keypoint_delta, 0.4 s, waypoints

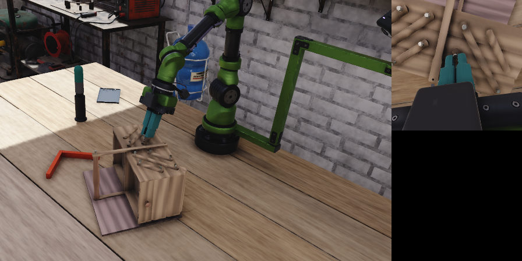R -77 521 893, -22 94 -27, -77 0 64, 6. Camera 708, 6 49 87, 99 -12 0

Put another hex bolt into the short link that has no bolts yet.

R500503499495500504504500497
